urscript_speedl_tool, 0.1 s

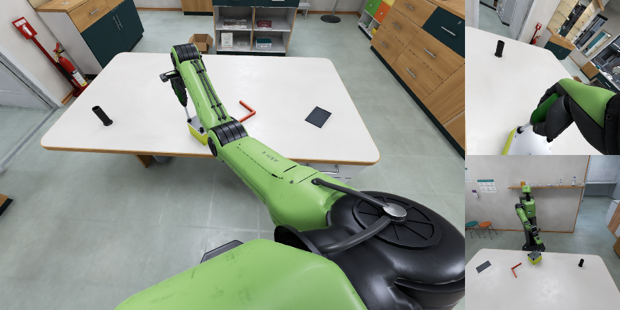R -208 445 591, 0 100 0, -57 0 82, 28, tips 15 23 124, 24 67 125, 6 66 125, -10 43 56. Base. Head -22 56. Camera 1435, 0 83 56, 100 0 0

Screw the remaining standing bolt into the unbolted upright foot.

speedl(in_tool([0.002, -0.001, -0.029, 0.00, 0.00, 0.00]), a=5)
rq_move(221)
set_thumb([0.000, 0.000, 0.000])
set_index([0.000, 0.000, 0.000])
set_middle([0.000, 0.000, 0.000])
set_ring([0.000, 0.000, 0.000])
set_base([0.000, 0.000, 0.00])
set_head([0.00, 0.00])
